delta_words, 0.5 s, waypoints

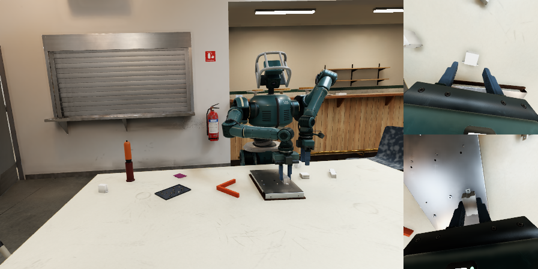R 384 414 1063, 2 100 2, 100 -2 1, 26. L 529 376 1185, 0 100 0, -9 0 -100, 57. Base. Camera 467, -1 18 98, 100 4 0

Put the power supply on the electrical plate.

R left 1 down 3 near 2 tipnear 1 close 10 L down 1 near 1 tipaway 0 B500500500
